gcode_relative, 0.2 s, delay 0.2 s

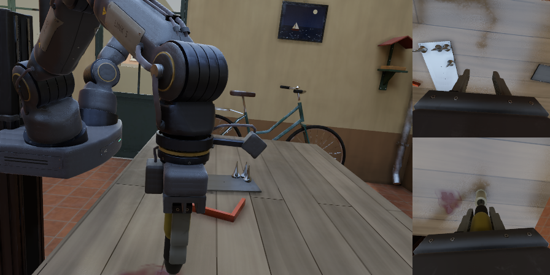R 453 -607 181, 0 0 -100, 17 -99 0, 35. L 402 259 221, 0 0 -100, -1 100 0, 50. Base. Camera 479 -971 415, 0 97 -23, 100 2 9

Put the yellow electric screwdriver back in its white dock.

T1 G91 G1 X-0.5 Y-0.5 Z-14.2 A0.0 B0.0 C0.0 S0.3
